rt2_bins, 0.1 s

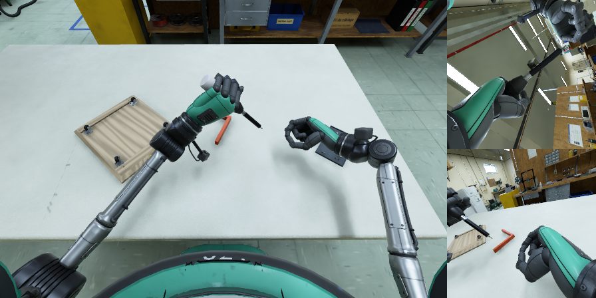R 440 -179 112, 3 82 -57, 99 5 12, 0, tips 18 41 106, 19 53 108, 7 44 68, -10 42 61, -21 40 55. L 501 -22 269, 93 -32 18, 37 78 -51, 0, tips 35 -64 102, 20 -38 67, 5 -36 67, -9 -33 63, -22 -31 61. Base. Head 0 52. Camera 111 0 562, 54 0 -84, 0 -100 0

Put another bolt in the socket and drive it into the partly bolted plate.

0 128 123 126 125 122 139 254 128 126 128 128 130 128 128 128 129 128 128 129 128 127 129 131 146 126 134 130 132 255 128 128 128 128 128 128 128 128 128 128 128 128 128 128 128 128 128 128 128 128
